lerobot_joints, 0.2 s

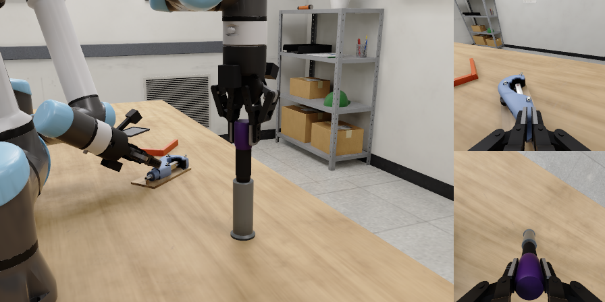R joints -10 -9 119 110 90 -40, 475 -356 968, 0 0 -100, 50 -87 0, 34. L joints 61 34 121 170 147 72, 380 -10 818, 80 29 -53, 34 -94 0, 6. Camera 148 -1066 1163, 37 89 -29, 92 -38 0
{"right_j1.pos": -9.7, "right_j2.pos": -9.5, "right_j3.pos": 119.4, "right_j4.pos": 110.0, "right_j5.pos": 90.2, "right_j6.pos": -39.7, "right_grip.pos": 40, "left_j1.pos": 60.6, "left_j2.pos": 34.0, "left_j3.pos": 121.1, "left_j4.pos": 169.7, "left_j5.pos": 147.0, "left_j6.pos": 72.5, "left_grip.pos": 7}

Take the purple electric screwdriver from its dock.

{"right_j1.pos": -9.7, "right_j2.pos": -9.4, "right_j3.pos": 119.5, "right_j4.pos": 110.1, "right_j5.pos": 90.2, "right_j6.pos": -39.7, "right_grip.pos": 0, "left_j1.pos": 60.4, "left_j2.pos": 34.2, "left_j3.pos": 121.2, "left_j4.pos": 170.0, "left_j5.pos": 146.7, "left_j6.pos": 72.3, "left_grip.pos": 9}
